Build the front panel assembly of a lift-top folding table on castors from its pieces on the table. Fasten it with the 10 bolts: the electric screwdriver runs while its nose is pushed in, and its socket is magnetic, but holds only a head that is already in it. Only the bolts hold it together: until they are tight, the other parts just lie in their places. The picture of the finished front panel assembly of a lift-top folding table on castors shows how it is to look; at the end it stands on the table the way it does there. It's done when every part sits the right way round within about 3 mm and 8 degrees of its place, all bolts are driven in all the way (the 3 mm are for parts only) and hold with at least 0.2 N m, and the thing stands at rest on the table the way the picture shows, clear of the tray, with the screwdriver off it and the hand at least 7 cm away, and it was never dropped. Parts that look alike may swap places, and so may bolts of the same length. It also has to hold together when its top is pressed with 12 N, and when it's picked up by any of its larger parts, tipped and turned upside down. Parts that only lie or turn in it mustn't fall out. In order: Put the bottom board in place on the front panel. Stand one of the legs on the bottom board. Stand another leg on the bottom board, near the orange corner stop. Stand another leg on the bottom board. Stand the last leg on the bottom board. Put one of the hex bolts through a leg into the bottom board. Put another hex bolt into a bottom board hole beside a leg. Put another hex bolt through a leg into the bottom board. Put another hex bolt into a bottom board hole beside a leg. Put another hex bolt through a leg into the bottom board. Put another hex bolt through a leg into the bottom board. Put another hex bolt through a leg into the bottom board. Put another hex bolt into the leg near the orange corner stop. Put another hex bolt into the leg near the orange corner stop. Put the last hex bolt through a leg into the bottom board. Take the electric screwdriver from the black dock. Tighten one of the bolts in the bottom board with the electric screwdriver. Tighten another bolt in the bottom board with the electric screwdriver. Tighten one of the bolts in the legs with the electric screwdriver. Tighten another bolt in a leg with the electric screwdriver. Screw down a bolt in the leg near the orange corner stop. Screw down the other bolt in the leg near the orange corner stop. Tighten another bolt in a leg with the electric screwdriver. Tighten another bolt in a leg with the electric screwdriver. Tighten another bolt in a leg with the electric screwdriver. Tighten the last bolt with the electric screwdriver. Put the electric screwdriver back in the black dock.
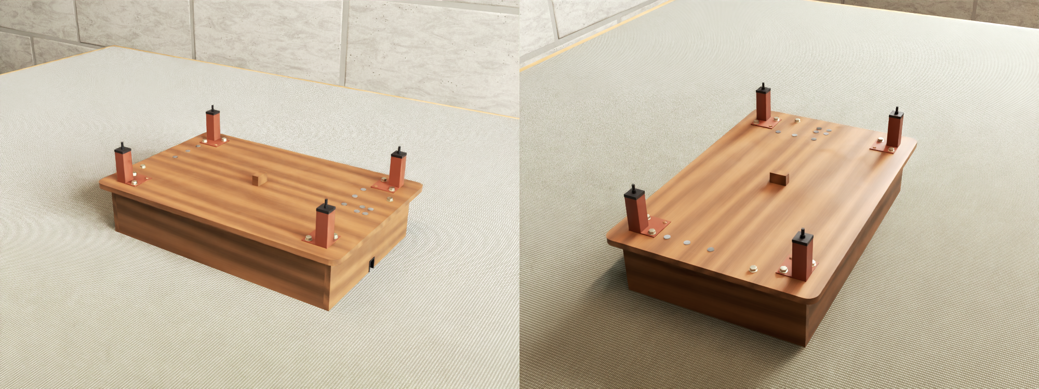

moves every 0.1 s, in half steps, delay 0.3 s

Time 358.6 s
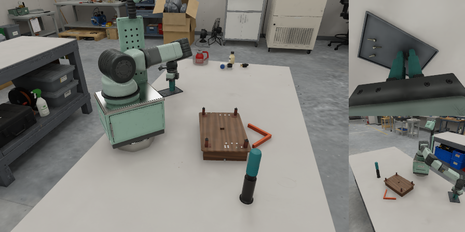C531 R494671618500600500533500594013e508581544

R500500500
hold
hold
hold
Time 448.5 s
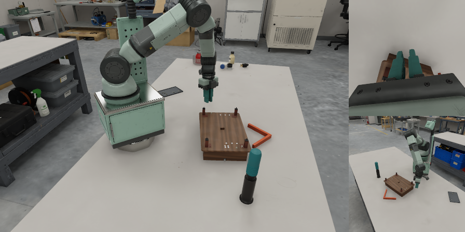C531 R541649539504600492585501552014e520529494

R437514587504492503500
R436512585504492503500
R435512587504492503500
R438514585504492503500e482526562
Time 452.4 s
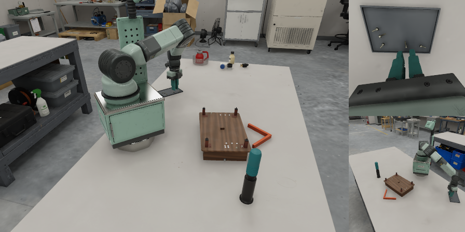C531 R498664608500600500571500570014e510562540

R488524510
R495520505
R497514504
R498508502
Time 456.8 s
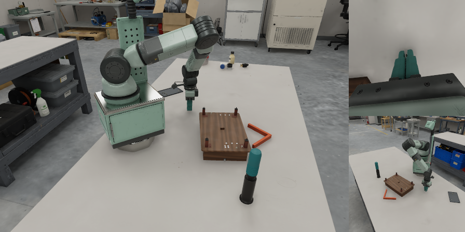C531 R520670547500600500500500600006e530552493

hold
hold
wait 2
R500500500500498500514
hold
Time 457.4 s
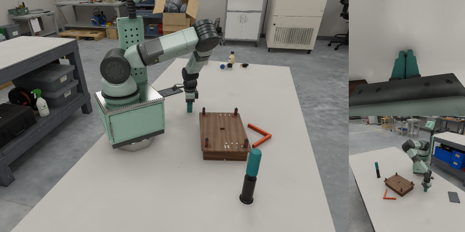C531 R520672547500600500500500600006e530553493

hold
hold
hold
R500496500501500506500
R500492500500500514500
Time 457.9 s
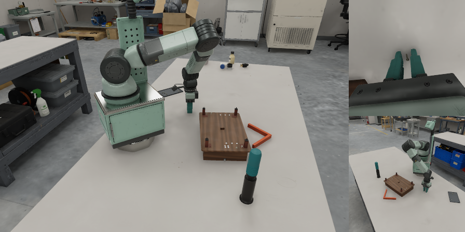C531 R520672547500600500499500600020e530553493

R500490500500500524500
R498488500498500536500
R500488502499500544500
R500488502500500551500e515582456
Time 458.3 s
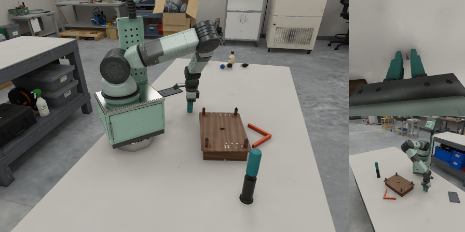C531 R520670547490599500499500600020e532555489

R498490500499500555500
R498494500499500557500
R500496500499498555500
R500498502500498553500
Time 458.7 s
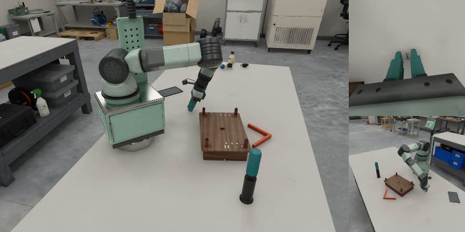C531 R520667547454589499499501600020e535571480

R502500502500500551500
R502502500499500546500e486584538
R500504500498498540500
R500506498498498534500
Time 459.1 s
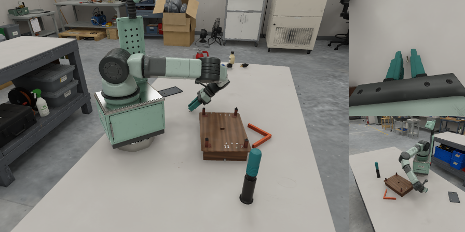C531 R520667548423563499499499600020e534589484

R500506498498500524500e485534540
R500506500497500516500
R502502500498498510500
R500502500e495502517
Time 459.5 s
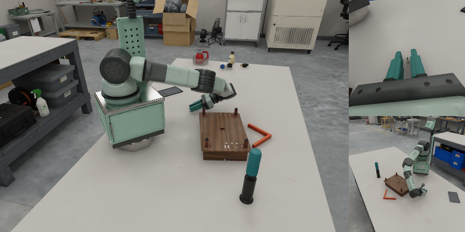C531 R520667547409541499499500600020e530602493

R500502500500500502500
R500500500500500502500e500494510
hold
hold
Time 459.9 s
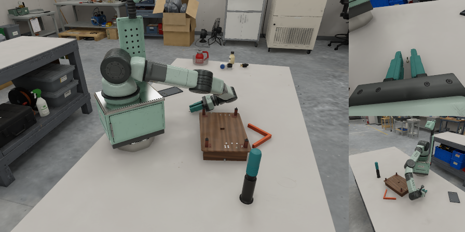C531 R521668547407537498498500600020e529603497

hold
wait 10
R500504500
R500506498
hold
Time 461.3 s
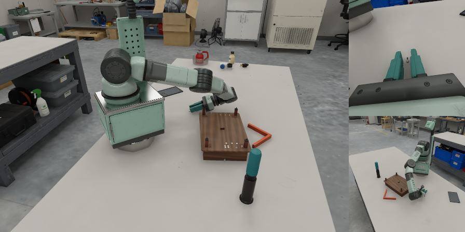C531 R521668547407536498498500600020e529603498

R500504500
hold
hold
R500500500
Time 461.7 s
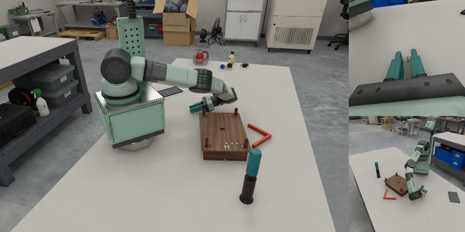C531 R521669547407536498498500600020e529603498

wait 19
R500500500500500500480
hold
hold
hold
hold
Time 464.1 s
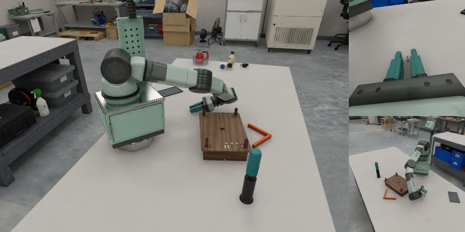C531 R521669547407536498498500600006e529604498

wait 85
R500494500
R500476500500502500500
R507458497500506498500
R519440495499514494500
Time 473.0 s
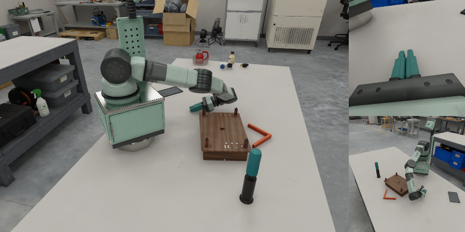C531 R521669547407536498498500600006e529604498

R534430491498526488500
R556430483497542479500
R567440472494554475500e510414378
R574454457491566470500
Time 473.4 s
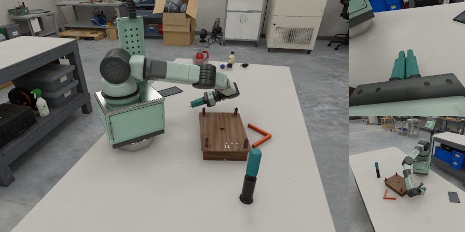C531 R523658546408540505506501600006e532596492

R570470443487570469500
R564484429480570472500
R560492417476572474500
R556498408473574477500e447404412
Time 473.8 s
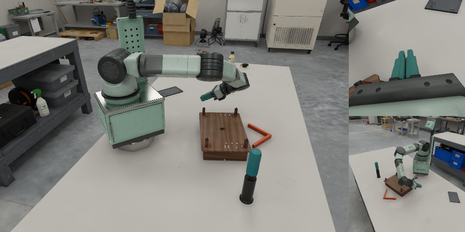C531 R539646537432561542553501585006e532571459

R550498407471570481500
R545498398468572485500
R537496395465572490500
R531492396464570496500
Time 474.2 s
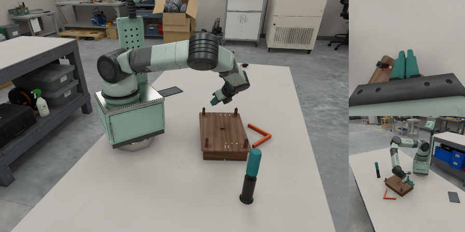C531 R550645520467577554587502550006e524555443

R526488391464570500500e462410536
R515488393467566505500
R507488392466568509500
R500486389467570513500
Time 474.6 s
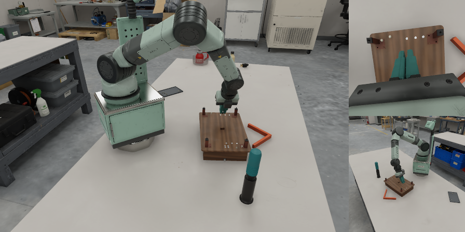C531 R558643494501593538599503490006e512528443

R489486391469570517500
R472488396472572524500
R459492406475570526500
R448500423482562525500e504498523
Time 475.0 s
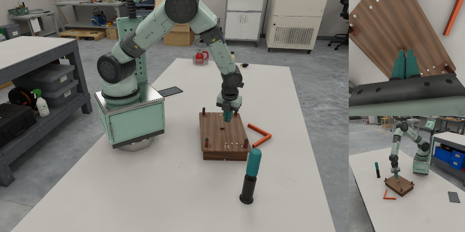C531 R558641470505599513580503440006e508516456

R443512442486552524500
R448528459491538519500
R460536473494526513500
R470540483496516510500
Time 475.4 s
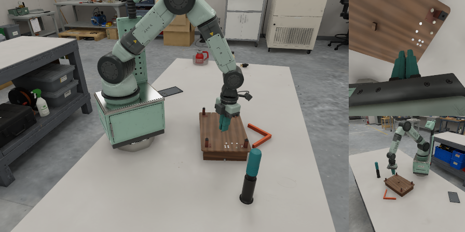C531 R547641452489599500541504409006e508515461

R481538491499508506500
R490530496500504502500
R496518497
R496510499
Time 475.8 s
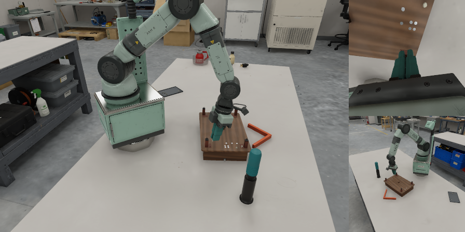C531 R540649448481598499528504404006e513520461

R498506500
hold
hold
hold
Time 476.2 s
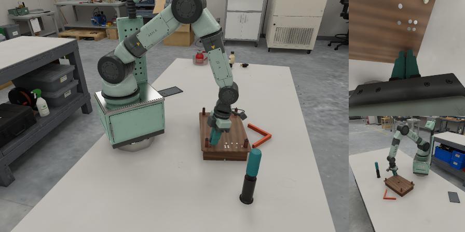C531 R539652448482598499527504404006e514522460

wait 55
R498502498
R496504497502500500500
R496504499
R500504502
R500504502
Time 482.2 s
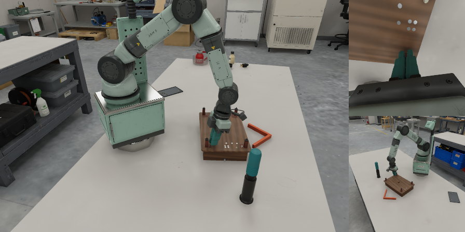C531 R539652447482598499527504404006e514522460

R500504500
hold
R500502500
hold
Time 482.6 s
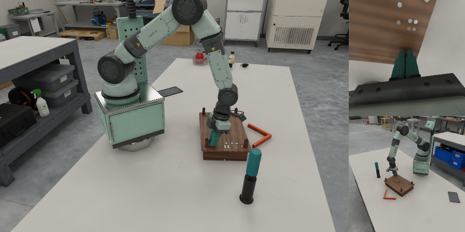C531 R539653447481598500527505404006e514523459

R500502500
R500504500
R500504500
R500504500
R500506500
